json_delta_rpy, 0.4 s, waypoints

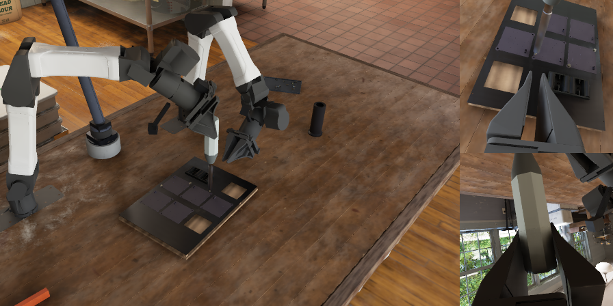R 387 60 222, 53 59 -61, -75 67 0, 34. L 373 139 87, 15 -85 -50, -99 -17 0, 12. Camera 1034 -653 883, -51 62 -60, 75 66 4

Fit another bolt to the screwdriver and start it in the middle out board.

{"right": {"position": {"x": 0.7, "y": 0.9, "z": -9.0}, "rotation": {"roll": 0.0, "pitch": 0.1, "yaw": 0.0}, "grip": 0.32}, "left": {"position": {"x": 0.2, "y": 0.1, "z": 0.2}, "rotation": {"roll": 0.0, "pitch": -0.1, "yaw": 0.0}}}
